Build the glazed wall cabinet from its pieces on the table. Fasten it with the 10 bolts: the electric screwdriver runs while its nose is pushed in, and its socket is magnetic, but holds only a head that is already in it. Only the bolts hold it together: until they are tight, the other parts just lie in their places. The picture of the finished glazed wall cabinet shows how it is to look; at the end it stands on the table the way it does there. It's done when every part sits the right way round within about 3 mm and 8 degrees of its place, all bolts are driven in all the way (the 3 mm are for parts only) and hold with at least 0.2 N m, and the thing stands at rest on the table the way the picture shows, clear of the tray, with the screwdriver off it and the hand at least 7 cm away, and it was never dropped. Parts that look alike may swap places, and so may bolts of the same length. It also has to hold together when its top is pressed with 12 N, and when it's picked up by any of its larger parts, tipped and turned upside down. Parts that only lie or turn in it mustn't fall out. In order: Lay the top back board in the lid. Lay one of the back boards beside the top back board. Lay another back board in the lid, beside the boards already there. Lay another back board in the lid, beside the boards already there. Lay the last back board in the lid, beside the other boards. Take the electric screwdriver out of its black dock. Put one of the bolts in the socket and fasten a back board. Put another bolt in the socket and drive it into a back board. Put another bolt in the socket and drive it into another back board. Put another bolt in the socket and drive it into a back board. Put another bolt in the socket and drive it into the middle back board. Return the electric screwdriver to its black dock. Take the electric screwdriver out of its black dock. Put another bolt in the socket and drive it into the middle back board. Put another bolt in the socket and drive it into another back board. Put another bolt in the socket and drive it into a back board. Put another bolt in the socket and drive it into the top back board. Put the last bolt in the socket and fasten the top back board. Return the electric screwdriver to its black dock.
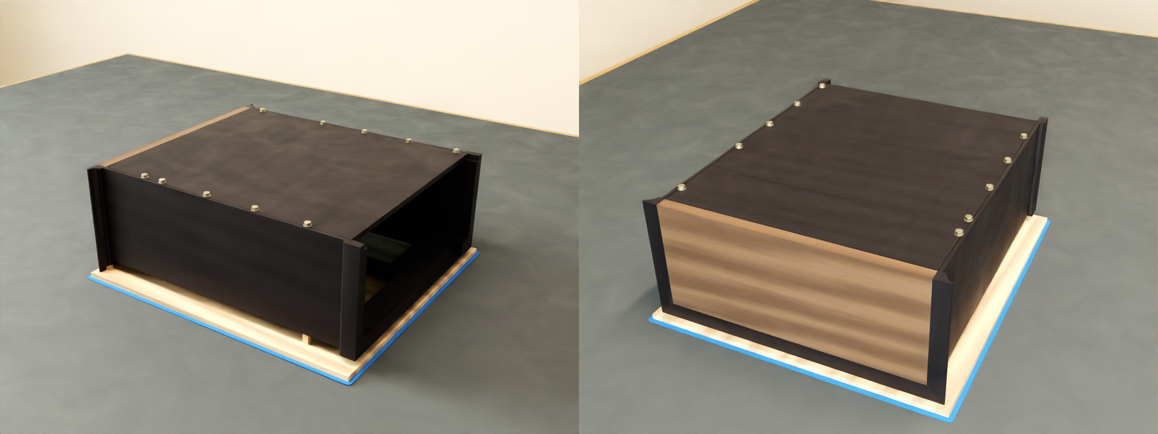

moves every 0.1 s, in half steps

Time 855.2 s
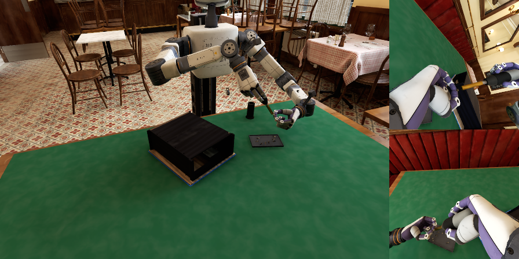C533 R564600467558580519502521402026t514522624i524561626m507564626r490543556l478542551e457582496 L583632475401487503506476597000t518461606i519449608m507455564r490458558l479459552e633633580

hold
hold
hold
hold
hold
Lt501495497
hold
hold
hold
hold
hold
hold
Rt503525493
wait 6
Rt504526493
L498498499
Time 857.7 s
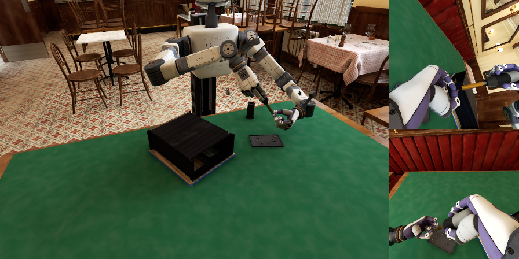C533 R564600467558580519507518402026t515522624i524562626m507564626r490543556l478542551e456583496 L582631474401484504508474596000t518461606i519449608m507455564r490458558l479459552e632633578

L494494498
R499498502498498499500 L496494499
L496494499
hold
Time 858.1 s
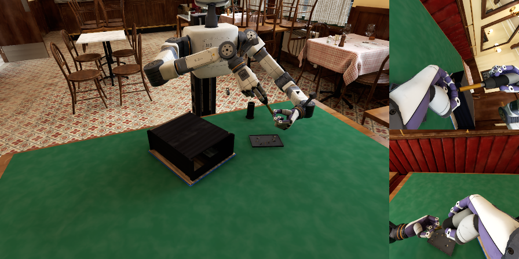C533 R564600467557580519511515402026t515522624i524562626m507564626r490543556l478542551e455583496 L581630474402480505510472596000t518461606i519449608m507455564r490458558l479459552e631633578

L498498499
L498498499
L496498501
hold
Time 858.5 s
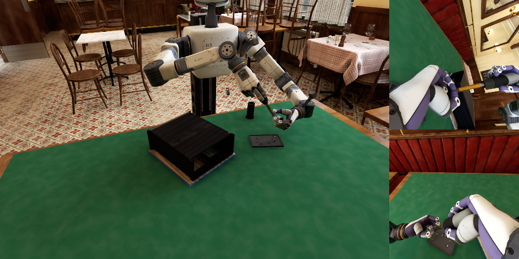C533 R564600467557580519511515402026t515522624i524562626m507564626r490543556l478542551e455583496 L580630474402480505510472596000t518461606i519449608m507455564r490458558l479459552e631633577

L498500501501500496500
Ri498490497 L499500502501502490500
L502498501497506482500
L502496501497508476500e522466488
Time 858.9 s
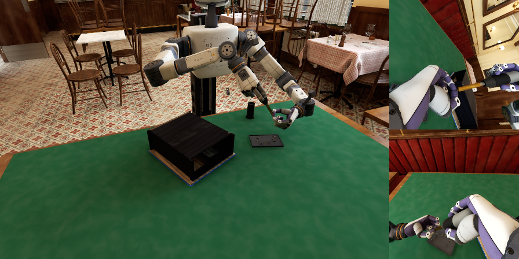C533 R564600467557580519511515402026t515522624i524562626m507564626r490543556l478542551e455583496 L580630474401486507510472595000t518461606i519449608m507455564r490458558l479459552e633631577

L502496501497508470500
L504496499496508465500
Rt503525493 L502496499496510465500
L502494499498510466500
